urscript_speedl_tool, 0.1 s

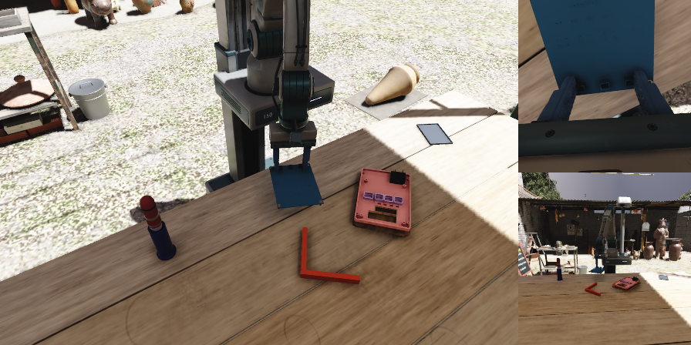R 73 572 623, 0 100 -5, -100 0 -7, 64. Base. Camera 688, -1 69 72, 100 2 0

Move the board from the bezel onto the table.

speedl(in_tool([-0.051, 0.127, 0.024, 0.00, -0.03, -0.25]), a=5)
rq_move(129)
set_base([0.000, 0.000, 0.00])
